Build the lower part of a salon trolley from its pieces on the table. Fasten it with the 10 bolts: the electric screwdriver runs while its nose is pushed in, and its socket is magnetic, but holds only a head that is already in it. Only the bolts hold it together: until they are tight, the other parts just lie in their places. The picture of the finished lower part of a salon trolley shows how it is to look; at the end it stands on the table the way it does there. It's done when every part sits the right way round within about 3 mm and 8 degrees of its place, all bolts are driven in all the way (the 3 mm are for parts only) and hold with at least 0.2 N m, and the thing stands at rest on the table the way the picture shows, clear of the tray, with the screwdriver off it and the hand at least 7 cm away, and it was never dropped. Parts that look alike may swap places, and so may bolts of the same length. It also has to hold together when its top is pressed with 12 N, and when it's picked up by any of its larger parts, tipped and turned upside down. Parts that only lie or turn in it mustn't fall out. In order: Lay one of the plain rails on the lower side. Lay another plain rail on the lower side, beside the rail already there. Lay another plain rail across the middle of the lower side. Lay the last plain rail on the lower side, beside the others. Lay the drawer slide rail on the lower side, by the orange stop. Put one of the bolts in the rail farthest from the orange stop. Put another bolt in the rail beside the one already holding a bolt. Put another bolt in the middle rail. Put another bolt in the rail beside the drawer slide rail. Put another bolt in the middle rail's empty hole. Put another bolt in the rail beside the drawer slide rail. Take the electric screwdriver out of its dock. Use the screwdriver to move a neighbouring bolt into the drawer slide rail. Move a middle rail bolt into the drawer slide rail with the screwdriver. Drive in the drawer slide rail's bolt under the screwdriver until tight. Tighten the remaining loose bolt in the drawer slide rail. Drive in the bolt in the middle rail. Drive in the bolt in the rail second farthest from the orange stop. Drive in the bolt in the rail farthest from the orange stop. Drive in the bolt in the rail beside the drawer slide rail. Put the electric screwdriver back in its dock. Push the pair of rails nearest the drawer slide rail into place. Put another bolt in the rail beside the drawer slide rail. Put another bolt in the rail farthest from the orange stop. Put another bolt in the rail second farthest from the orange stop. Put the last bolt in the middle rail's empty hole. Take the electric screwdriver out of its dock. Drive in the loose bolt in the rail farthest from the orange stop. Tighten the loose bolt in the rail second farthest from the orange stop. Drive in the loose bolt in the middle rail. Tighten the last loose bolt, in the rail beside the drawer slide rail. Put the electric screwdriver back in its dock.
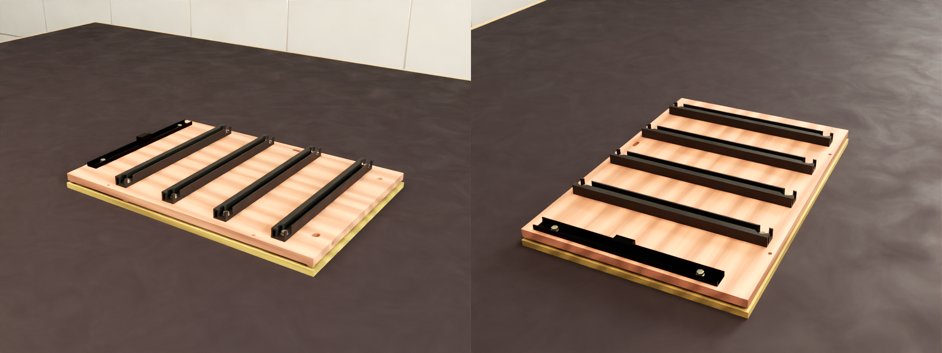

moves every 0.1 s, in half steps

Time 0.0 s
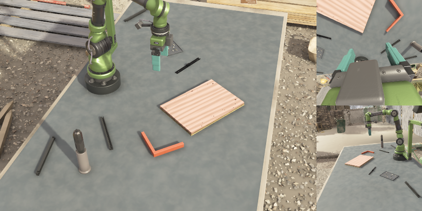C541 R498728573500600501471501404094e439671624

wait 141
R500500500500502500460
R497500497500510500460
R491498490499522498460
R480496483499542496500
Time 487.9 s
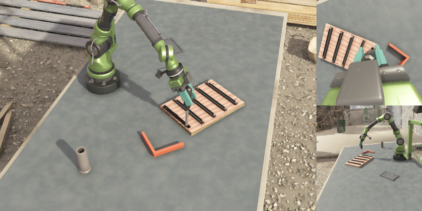C541 R528761553544588484464501407035e455677614

hold
hold
hold
hold
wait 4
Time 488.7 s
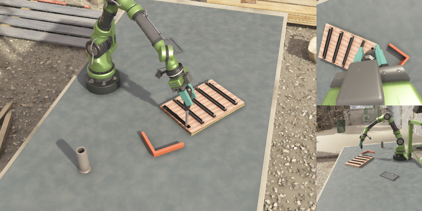C541 R528761553544588484464501407035e455677614

hold
hold
hold
hold
hold
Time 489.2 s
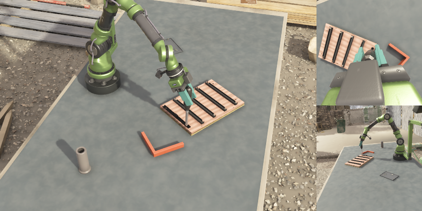C541 R528761553544588484464501407035e455677614

hold
hold
hold
hold
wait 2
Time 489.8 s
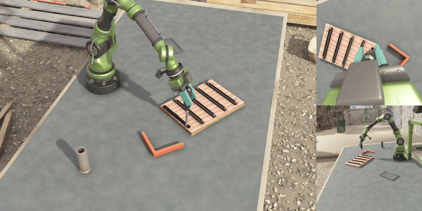C541 R528761553544588484464501407035e455677614

hold
hold
hold
hold
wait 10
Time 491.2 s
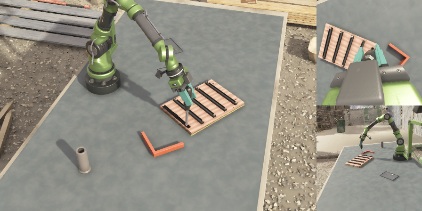C541 R528761553544588484464501407035e455677614

hold
hold
hold
hold
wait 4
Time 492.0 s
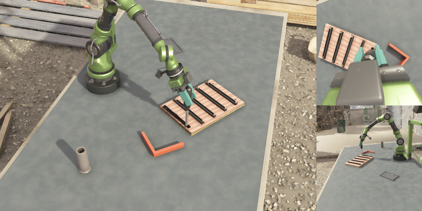C541 R528761553544588484464501407035e455677614

hold
hold
hold
hold
